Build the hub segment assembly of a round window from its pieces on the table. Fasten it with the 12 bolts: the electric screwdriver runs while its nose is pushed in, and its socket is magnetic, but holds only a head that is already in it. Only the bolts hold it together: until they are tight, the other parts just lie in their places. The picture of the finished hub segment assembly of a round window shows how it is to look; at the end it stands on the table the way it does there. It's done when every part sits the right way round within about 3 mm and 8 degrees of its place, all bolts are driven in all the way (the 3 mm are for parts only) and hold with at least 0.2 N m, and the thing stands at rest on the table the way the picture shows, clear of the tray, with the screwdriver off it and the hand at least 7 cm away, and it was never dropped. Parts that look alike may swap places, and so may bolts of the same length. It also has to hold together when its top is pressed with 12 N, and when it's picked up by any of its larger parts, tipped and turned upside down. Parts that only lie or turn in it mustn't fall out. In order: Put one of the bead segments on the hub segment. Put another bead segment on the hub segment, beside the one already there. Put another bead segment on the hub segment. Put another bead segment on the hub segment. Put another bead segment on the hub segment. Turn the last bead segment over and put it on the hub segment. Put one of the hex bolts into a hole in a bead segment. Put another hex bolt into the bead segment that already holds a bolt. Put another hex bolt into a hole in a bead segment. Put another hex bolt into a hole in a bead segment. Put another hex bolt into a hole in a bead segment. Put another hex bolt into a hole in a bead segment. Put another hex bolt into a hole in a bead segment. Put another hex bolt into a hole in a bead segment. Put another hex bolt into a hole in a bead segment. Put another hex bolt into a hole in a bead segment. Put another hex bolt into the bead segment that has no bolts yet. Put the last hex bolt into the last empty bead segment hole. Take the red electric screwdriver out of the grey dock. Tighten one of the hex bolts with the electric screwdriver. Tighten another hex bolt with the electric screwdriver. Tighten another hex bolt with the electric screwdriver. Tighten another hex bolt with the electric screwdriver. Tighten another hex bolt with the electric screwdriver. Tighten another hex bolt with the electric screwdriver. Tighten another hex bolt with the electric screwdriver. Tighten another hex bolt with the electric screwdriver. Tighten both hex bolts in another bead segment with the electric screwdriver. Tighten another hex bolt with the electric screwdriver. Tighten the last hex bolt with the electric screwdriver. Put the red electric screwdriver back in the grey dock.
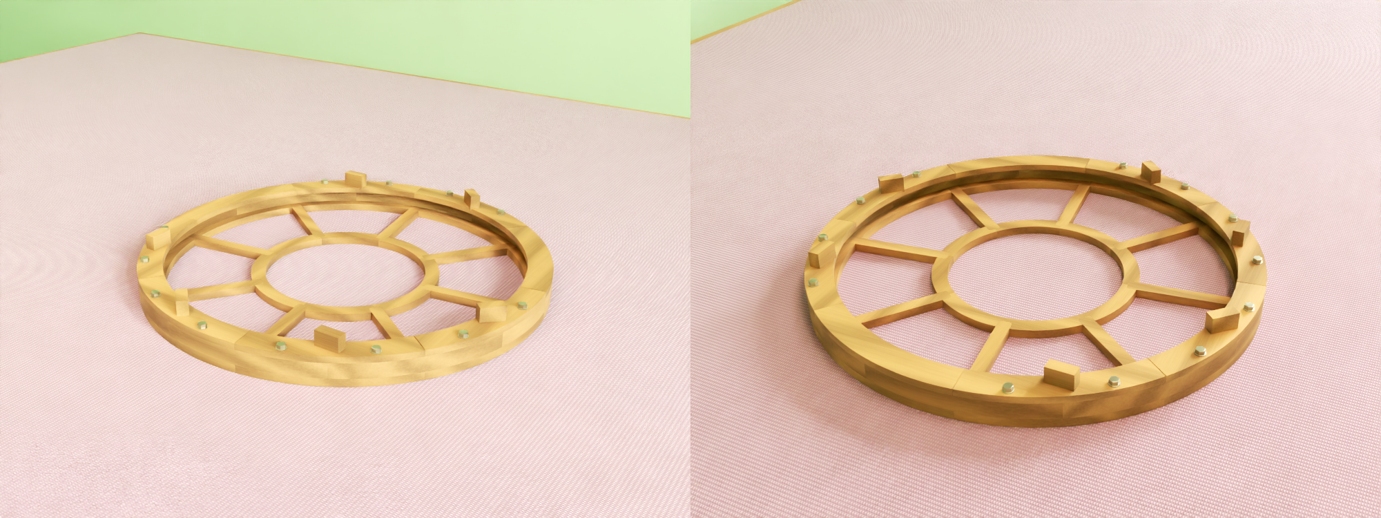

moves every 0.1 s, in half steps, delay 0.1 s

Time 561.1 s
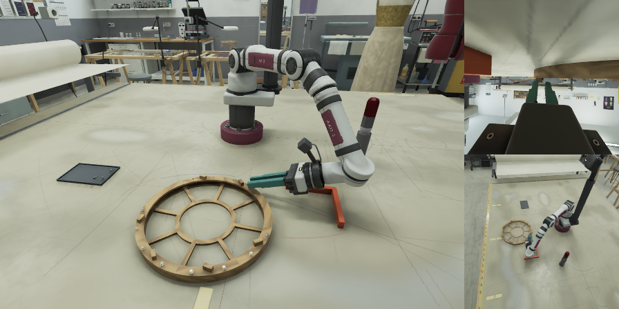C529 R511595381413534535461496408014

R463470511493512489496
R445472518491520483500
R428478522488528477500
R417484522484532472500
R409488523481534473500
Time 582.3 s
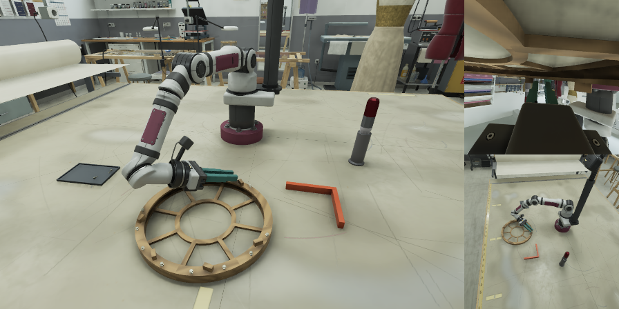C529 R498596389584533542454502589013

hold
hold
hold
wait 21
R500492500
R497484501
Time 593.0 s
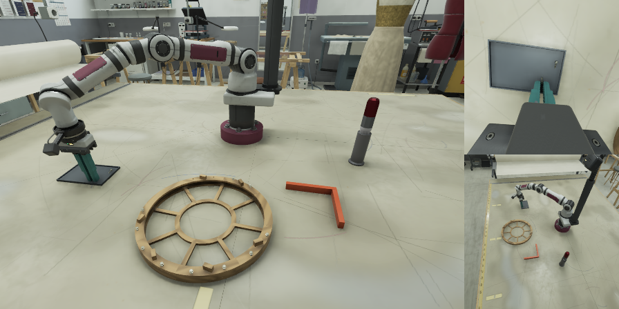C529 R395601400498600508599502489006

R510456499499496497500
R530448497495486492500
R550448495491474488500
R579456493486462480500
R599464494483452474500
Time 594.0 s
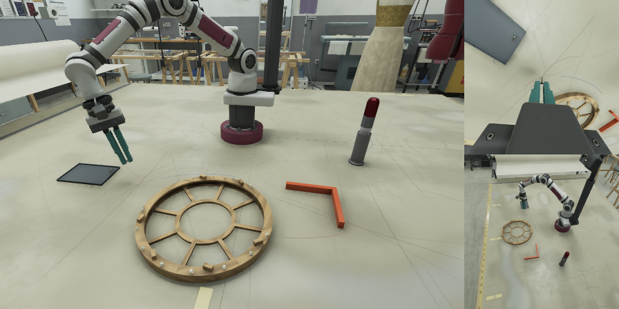C529 R427585397523597493587483547006

R620496490475436469500
R617500491474438470500
R615504494472438469500
R611506497472438469500
R606510498472438469500
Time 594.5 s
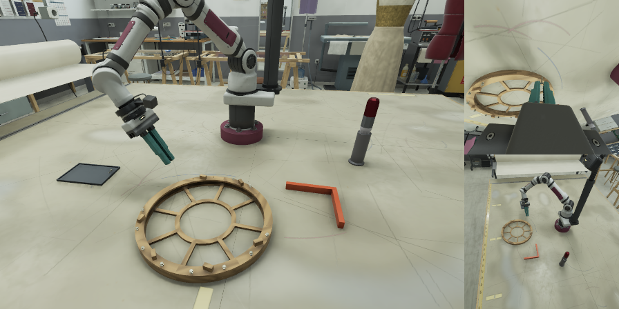C529 R456585394550586492543483588006

R600514499474442470500
R594518498475446471500
R578520498479456476500
R558522497485468482500
R533520499490482489500
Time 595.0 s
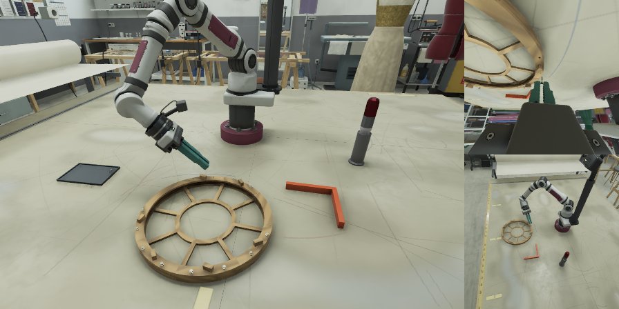C529 R480589393570571505494499600006

R516514500496492495500
R504508500
R500504500
hold
hold
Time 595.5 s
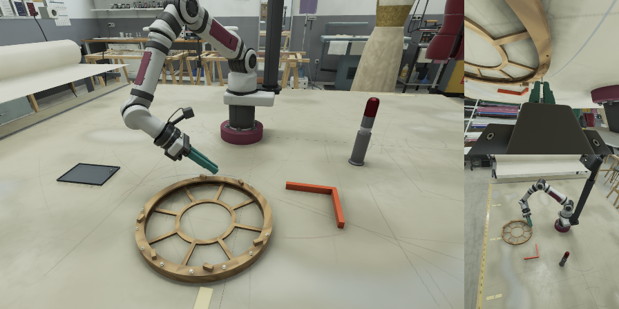C529 R485592393573568508486504599006

hold
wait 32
R502500501503502499500
R503502502506504501500
R502506501
R500508500
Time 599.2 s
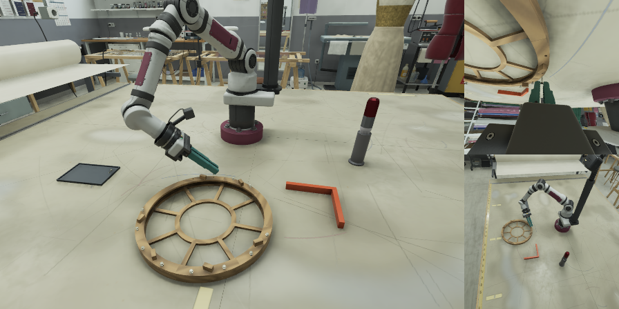C529 R485593393572568509487501599006

R500510500
R502508501
R502508501
R500506500
R500504500502500497500
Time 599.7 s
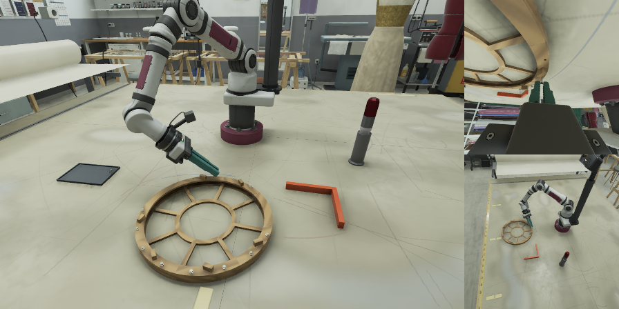C529 R485595393573568509487501599006

R500502500502500492500
R500500500503500483500
R498500499504500474500
R497500501505502468500
R496500500505502464500
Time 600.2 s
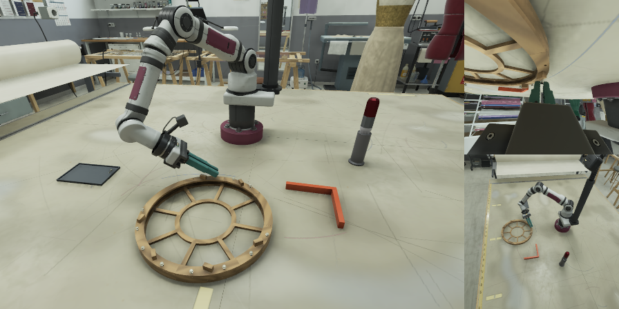C529 R485595393583555511487500599006

R496500500504500465500
R497502501503500472500
R497502501502500480500
R498502499503500488500
R501500498501500494500
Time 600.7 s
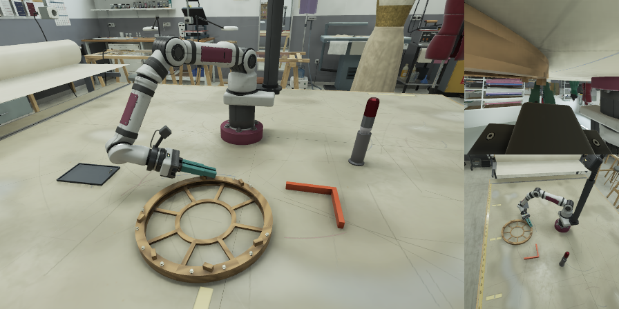C529 R484596393593535512487499599006

R500500500
hold
hold
hold
hold
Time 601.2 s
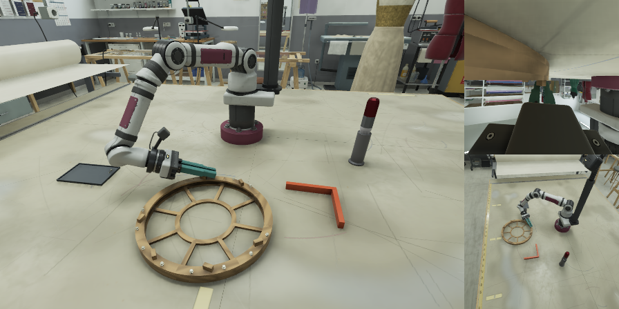C529 R484596393593534512487499599006

hold
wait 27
R500500500500500500514
R500500500500500500507
hold
hold
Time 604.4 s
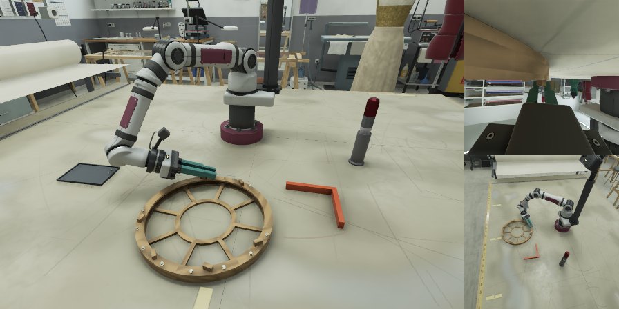C529 R484596393593534512487499599020

hold
hold
hold
hold
hold
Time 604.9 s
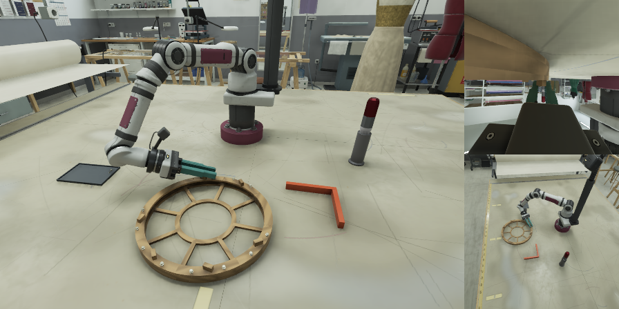C529 R484596393593534512487499599013

hold
hold
hold
hold
hold
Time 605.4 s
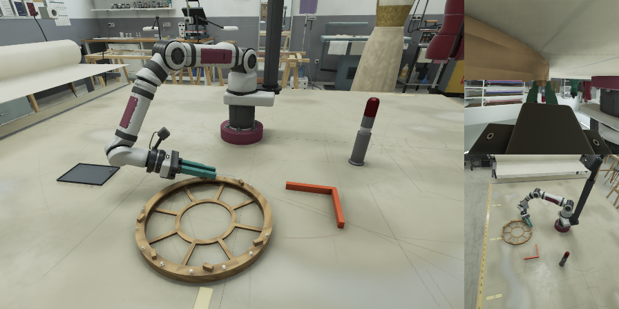C529 R484596393593534512487499599013

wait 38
R500498500
R500492500
R495484501497500501500
R481476500492498502500
R465470500482494503497
R444466499470490508507
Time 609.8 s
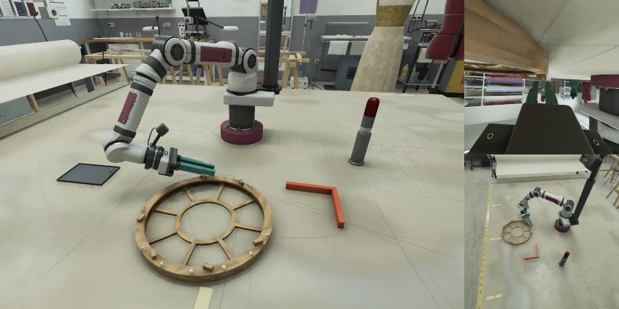C529 R483593393593535512487502599013

R425468502460488513500
R407480507452484518500
R394490514448480520500
R391494519448476525500
R390494520448474529500
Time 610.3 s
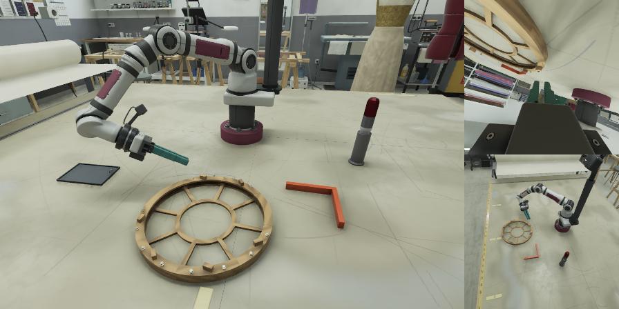C529 R459586395586551506471538588010

R388500524449472535500
R387506526450472537500
R388512528454470542500
R392516529458466547500
R392520529463464550500
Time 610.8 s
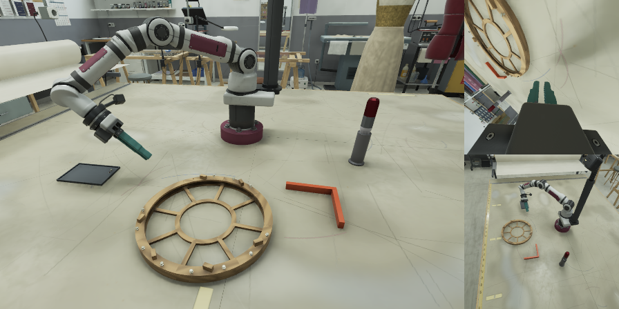C529 R435585400567574498441555559010

R394522530468464553500
R397522532473464554500
R404520531478466552500
R422520526487470546500
R442520519492478537500
